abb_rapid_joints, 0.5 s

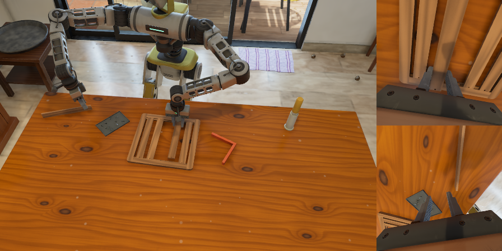R joints 103 56 -120 95 -73 65 79, 453 -276 96, -4 18 -98, -73 -68 -10, 36. L joints 80 52 -102 114 -103 75 -105, 379 200 42, -1 0 -100, 18 -98 0, 31. Torso joints 376. Base. Camera 1267 555 1171, -61 -21 -77, -32 95 0
T_ROB_R: MoveAbsJ [102.5,55.5,-120.4,94.7,-73.5,65.4,78.8], vmax, fine, tool0;
T_ROB_R: g_MoveTo 36.3;
T_ROB_L: MoveAbsJ [80.2,51.7,-102.0,114.1,-103.4,75.1,-105.2], vmax, fine, tool0;
T_ROB_L: g_MoveTo 31.3;
Set_torso [376.1];
Set_base [0.0,0.0,0.0];

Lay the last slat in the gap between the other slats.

T_ROB_R: MoveAbsJ [106.2,63.0,-124.4,99.3,-85.3,68.9,90.3], vmax, fine, tool0;
T_ROB_L: MoveAbsJ [82.8,51.8,-103.6,114.7,-102.0,74.8,-104.9], vmax, fine, tool0;
T_ROB_L: g_MoveTo 21.3;
Set_torso [368.9];
